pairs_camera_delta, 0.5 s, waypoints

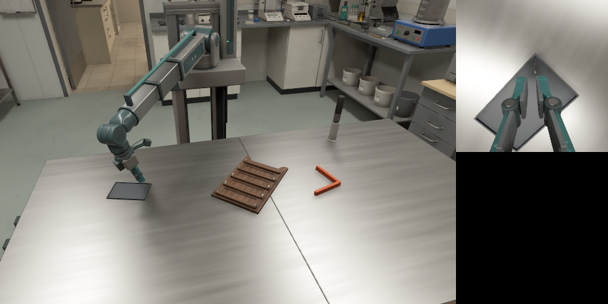R -342 100 1161, 21 70 69, 67 41 -62, 11. Base. Camera 773, 0 -84 -55

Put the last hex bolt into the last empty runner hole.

position x=+13 y=+0 z=+9 rotation rx=+10.9 ry=+4.7 rz=-11.3 | base forward=+0 left=+0 turn_left=+0.0
